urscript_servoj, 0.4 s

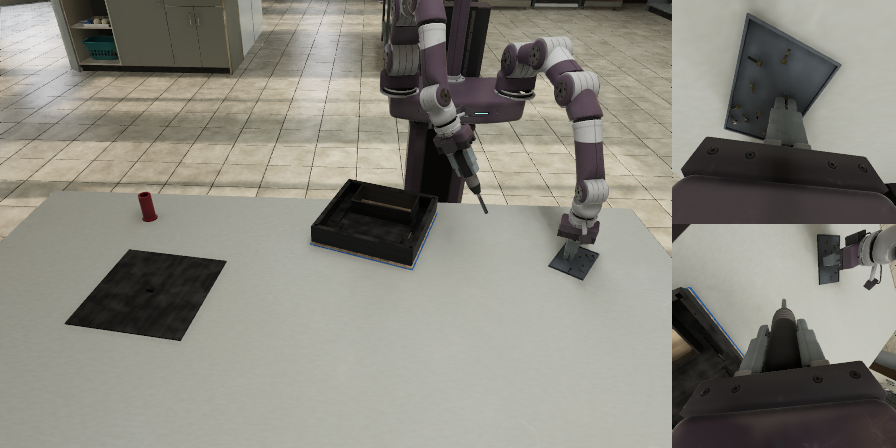R joints -11 14 43 94 61 31 -11, 432 -12 240, 11 48 -87, 50 73 47, 35. L joints 12 69 26 52 -6 38 149, 511 300 16, -9 4 -99, -39 -92 0, 2. Torso joints 778. Base. Camera 1650 -311 877, -82 -5 -56, -6 100 0
servoj([-0.1956, 0.2399, 0.7432, 1.6451, 1.0669, 0.5433, -0.1836]) # right
rq_move(161) # right
servoj([0.2128, 1.2063, 0.4547, 0.9059, -0.0977, 0.6611, 2.6066]) # left
rq_move(250) # left
set_torso([0.778])
set_base([0.000, 0.000, 0.0000])

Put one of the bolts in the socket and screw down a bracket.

servoj([-0.1944, 0.2358, 0.7448, 1.6471, 1.0697, 0.5446, -0.1869]) # right
rq_move(187) # right
servoj([0.2117, 1.1596, 0.4677, 0.9397, -0.0982, 0.6610, 2.6083]) # left
rq_move(255) # left
set_base([0.000, 0.000, 0.0002])
